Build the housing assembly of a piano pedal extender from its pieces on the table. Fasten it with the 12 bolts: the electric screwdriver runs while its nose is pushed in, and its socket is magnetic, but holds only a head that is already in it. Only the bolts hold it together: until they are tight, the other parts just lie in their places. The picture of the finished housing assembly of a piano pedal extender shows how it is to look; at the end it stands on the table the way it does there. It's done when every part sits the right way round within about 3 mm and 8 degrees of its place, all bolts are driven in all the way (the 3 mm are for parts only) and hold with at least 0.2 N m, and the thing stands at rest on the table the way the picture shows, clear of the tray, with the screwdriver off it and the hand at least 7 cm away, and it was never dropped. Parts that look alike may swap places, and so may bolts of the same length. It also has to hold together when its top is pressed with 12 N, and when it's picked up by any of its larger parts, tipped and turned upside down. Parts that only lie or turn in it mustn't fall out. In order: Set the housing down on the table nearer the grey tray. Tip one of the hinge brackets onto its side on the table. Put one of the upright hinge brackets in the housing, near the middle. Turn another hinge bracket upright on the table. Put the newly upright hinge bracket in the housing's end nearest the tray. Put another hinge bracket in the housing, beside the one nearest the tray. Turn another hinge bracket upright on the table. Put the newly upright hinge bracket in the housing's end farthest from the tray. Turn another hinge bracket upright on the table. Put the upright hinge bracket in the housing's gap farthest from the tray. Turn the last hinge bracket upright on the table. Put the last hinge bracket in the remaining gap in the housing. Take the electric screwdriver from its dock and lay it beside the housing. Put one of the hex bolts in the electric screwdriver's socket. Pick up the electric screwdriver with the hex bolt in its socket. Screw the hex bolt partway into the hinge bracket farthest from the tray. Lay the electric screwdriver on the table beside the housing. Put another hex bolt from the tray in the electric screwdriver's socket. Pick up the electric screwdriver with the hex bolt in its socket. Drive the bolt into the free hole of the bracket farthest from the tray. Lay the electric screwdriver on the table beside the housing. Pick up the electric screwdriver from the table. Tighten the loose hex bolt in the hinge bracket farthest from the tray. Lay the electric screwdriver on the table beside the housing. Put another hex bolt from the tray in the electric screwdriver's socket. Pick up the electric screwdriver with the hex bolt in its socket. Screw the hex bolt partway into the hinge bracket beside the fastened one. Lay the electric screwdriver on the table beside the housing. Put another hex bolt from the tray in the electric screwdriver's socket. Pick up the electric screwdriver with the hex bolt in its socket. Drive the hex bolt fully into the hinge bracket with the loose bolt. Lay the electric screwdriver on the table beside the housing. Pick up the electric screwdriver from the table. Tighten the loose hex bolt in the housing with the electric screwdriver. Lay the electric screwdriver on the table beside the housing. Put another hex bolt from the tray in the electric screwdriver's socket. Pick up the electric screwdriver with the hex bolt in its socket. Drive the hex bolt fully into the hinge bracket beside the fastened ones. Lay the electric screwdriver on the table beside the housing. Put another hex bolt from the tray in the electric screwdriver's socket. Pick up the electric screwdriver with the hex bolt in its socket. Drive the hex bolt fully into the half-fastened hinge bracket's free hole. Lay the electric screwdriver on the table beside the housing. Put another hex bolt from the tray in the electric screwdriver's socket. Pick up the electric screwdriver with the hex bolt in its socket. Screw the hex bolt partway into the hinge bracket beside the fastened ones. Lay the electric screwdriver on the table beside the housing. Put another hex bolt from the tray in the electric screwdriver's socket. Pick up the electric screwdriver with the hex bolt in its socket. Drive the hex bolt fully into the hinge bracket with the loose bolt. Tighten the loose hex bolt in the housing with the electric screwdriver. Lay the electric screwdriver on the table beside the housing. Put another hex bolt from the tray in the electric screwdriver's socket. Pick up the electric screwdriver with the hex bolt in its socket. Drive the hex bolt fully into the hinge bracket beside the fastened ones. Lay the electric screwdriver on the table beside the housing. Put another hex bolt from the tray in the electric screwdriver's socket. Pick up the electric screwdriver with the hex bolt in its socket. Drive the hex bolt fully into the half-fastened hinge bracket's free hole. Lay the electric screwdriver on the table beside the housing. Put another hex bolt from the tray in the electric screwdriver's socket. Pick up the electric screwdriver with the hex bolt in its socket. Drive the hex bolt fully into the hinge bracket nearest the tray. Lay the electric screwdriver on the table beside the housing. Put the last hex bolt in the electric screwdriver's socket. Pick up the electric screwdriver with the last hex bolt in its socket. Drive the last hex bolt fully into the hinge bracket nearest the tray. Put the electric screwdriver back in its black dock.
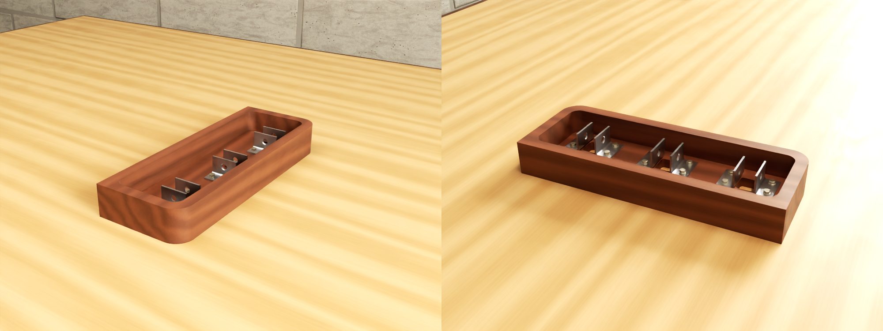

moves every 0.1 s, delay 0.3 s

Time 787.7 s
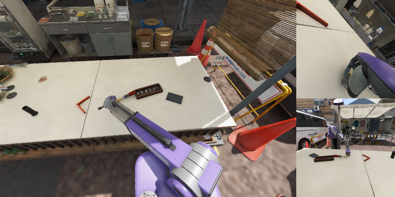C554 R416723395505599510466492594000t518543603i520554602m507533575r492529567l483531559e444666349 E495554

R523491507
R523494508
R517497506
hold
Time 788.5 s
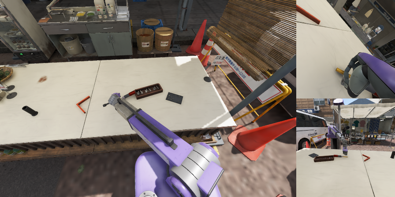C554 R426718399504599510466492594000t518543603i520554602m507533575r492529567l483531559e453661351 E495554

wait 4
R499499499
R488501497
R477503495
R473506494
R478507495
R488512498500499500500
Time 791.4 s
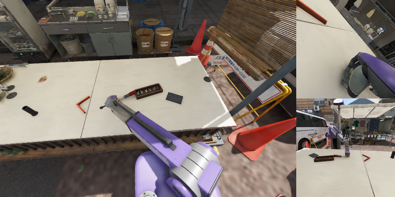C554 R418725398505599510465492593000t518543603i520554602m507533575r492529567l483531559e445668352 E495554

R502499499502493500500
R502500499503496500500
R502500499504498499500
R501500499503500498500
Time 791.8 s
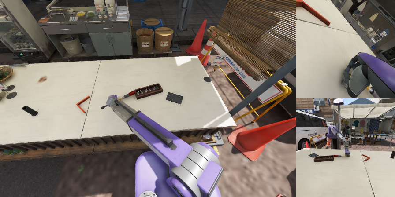C554 R418725399504599510457492590000t518543603i520554602m507533575r492529567l483531559e448668353 E495554

R501499500501501495500
R501499500495503492500
R501499500491503490500
R500499501488504490500
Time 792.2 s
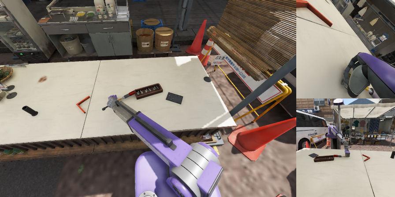C554 R418725399505599515453489588000t518543603i520554602m507533575r492529567l483531559e449669351 E495554

R500499501487504490500
R500499501487504492500
R500498501487504493500
R501498501486504493500
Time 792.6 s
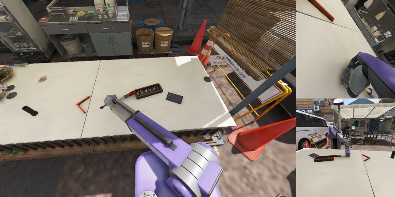C554 R419725398517598505456503590000t518543603i520554602m507533575r492529567l483531559e443666355 E495554

R501499501486503493500
R501499501487503494500
R501499500490503495500
R501499500493502497500
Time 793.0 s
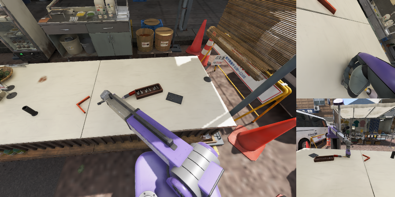C554 R419725398527596487462523590000t518543603i520554602m507533575r492529567l483531559e436663364 E495554

R501499500499500501500t500501499i500499499r500500499l500500501
R501499499506499507500t500501500i500499500r500500499l500500501
R502498498511498512500t500499500i500501500r499500500l501500500
R502498498510499513500r499500500l501500500
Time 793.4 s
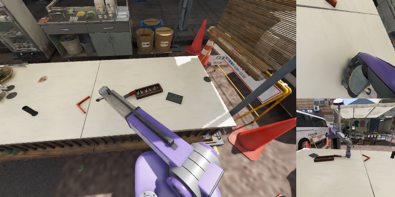C554 R419725398532591473467538586000t518543603i520554602m507533575r492529567l483531559e432661371 E495554

R501499498508499512500t500498501i500502501r500500499
R500500498506499511500t500498500r501500500
R501499498507498511500t500494501i499506501m500501503r500501503l500500504
R502499498510498512500i499505501r499501507l500499505
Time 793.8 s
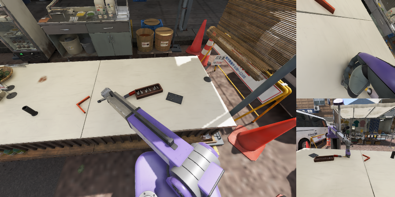C554 R419725398521596482462525589000t518542603i520554602m507533575r492529567l483531559e439662366 E495554

R502499498510498510500m500500507l499501508
R501499498507498506500t500498500m500501507r500501506
Rm499502507r500501503l500501505
Rm499501503r500501503
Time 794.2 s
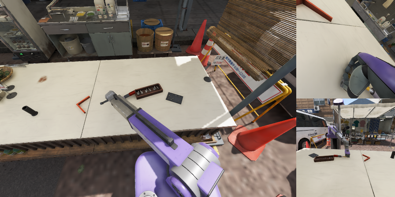C554 R418725398508599492457510590000t518537604i519559603m507534577r492530571l483530562e446664360 E495554

Rm499501503l500501502
Rm500501502l500501502
Rm500501502
hold
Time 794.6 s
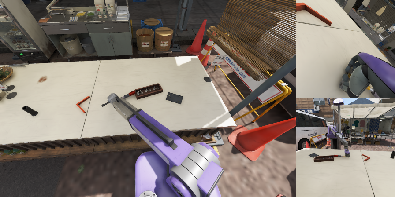C554 R418725398503600498455503589000t518536604i519560604m506535584r491531577l482531569e449666358 E495554

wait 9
R500498500
R500495500
R502489500500500501500
R505483499500500503500
R511478501
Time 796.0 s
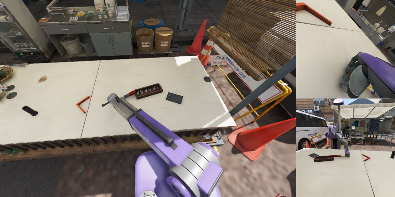C554 R418725398503600498455503589000t518536604i519560604m506536586r491531578l482532570e449666358 E495554

R517474504
R522474506
R525476507
R523481507
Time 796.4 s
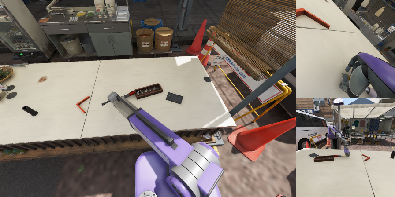C554 R419720398500600498455501589000t518536604i519560604m506536586r491531578l482532570e451661357 E495554

R519487507
R512492504
R506496502
hold
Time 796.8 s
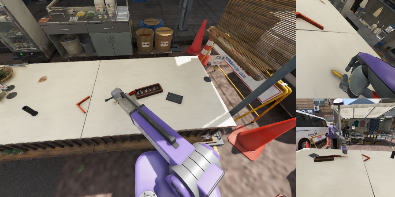C554 R428711401500600498455501589000t518536604i519560604m506536586r491531578l482532570e459654359 E495554

hold
hold
hold
hold
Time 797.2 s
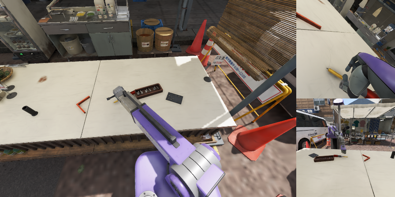C554 R430709402500600498455502589000t518536604i519560604m506536586r491531578l482532570e461652360 E495554

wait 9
Rt500499501i499502502m500501501
Rt500491509i498511511m500504507r500501503l500501502
Rt500476516i499526516m498525528r498509524l498505515
Rt499467517i500536513m497544535r496538542l494523531
Rt499464510i503529506m498556528r496564537l489552531
Rt498476503i504516500m500543511r498564518l491559517
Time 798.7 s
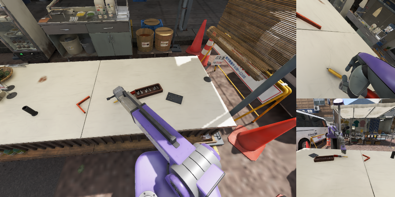C554 R430709402500600498455502589006t518531609i517566611m506538590r491532580l482532571e461652360 E495554

Rt499486499i503508498m501528501l493547500
Rt499495499m500514499r500517497l500521495
Rt499498500i501503499r500506499l501510495
Rm500503500
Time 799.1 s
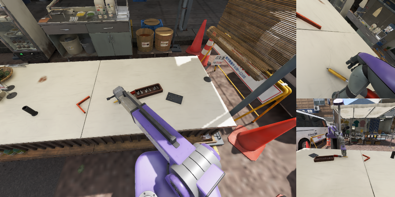C554 R430709402500600498455502589089t516493623i520600620m504595624r487595622l471585605e461652360 E495554

R502498500501499501500t499503500i500498501m500498500r500498500l500499501
R509495504501497506500t500507500i500495502m500494500r500494500l500494503
R518493508500495512500t500510500i500492502m500491500r500491500l500491504
R524492510500493517500t500511500i500491503m500489500r500490499l501491504
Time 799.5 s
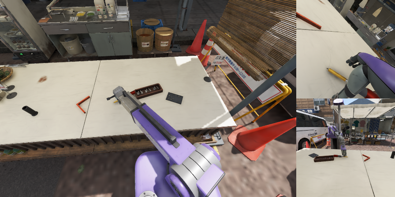C554 R430709402500600498455501589093t515490622i521603619m504605623r487606620l472601599e461652360 E495554

R525494511500493519500t500511500i500490502m500489500r500490500l501493503
R524495511499492520500t500511500m500489500r500490500l500494502
R524497512498492520500t500510500i500492501m500490500r500489500l500497501
R524498511498492521500i500492501m500495500r500496500l500497501
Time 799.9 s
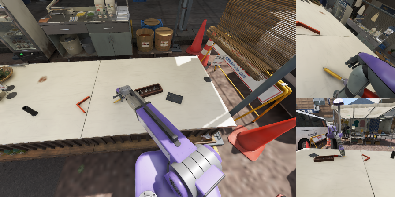C554 R436707405484599498449494586078t515501622i521594622m504594623r487595620l472591604e471653362 E495554

R523499512498493520500t499500500i500496500m500500499r500496500
R522500512498493518500t500504499i500493500m500498499l500497501
R521500512498494515500t501517497i500487499m500493499
R515500508498496510500t503531492i499480498m500488498
